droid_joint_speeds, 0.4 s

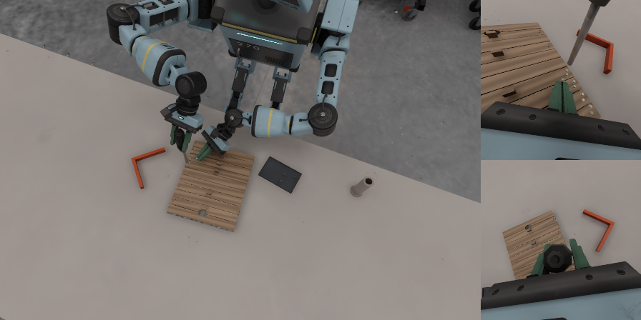R joints 138 32 -101 102 -110 79 -97, 616 -148 965, 54 -10 -84, -18 -98 0, 35. L joints 107 11 -103 97 18 -52 -101, 568 -108 794, 66 -48 -57, -59 -81 0, 2. Torso joints 349. Base. Camera 1010 138 1811, -42 -8 -90, -28 96 5

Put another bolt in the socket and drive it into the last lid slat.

[0.03, 0.00, 0.02, 0.00, 0.03, 0.03, -0.01, 1.00, 0.03, 0.04, 0.01, 0.06, -0.01, 0.04, -0.02, 1.00, 0.000, 0.000, 0.000, 0.000]
